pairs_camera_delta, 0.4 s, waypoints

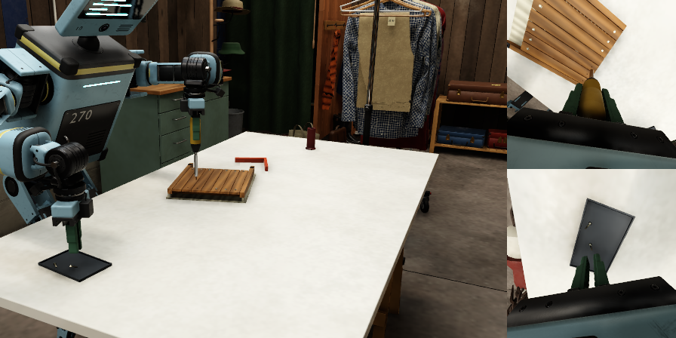R -415 179 1147, -2 96 29, 1 -29 96, 10. L -186 -109 1576, -2 96 28, 23 28 -93, 34. Base. Camera 1328, 2 -96 -29

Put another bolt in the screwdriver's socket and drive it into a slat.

R: position x=-2 y=+25 z=+7 grip=+1 | L: position x=+2 y=+14 z=+5 grip=-9 | base forward=+0 left=+0 turn_left=+0.0
